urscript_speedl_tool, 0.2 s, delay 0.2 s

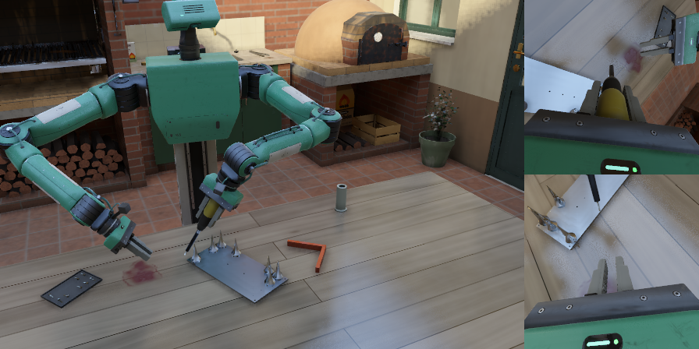R -355 766 1125, 70 72 -1, -2 1 -100, 14. L -173 653 1131, -51 86 -1, -78 -46 43, 34. Base. Camera 1637, -1 42 91, 100 2 0

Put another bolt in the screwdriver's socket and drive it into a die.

speedl(in_tool([-0.200, 0.071, -0.080, -0.09, -0.72, 0.40]), a=5) # right
rq_move(223) # right
speedl(in_tool([-0.114, -0.181, -0.068, 0.64, -0.30, 0.00]), a=5) # left
rq_move(254) # left
set_base([0.000, 0.000, 0.00])
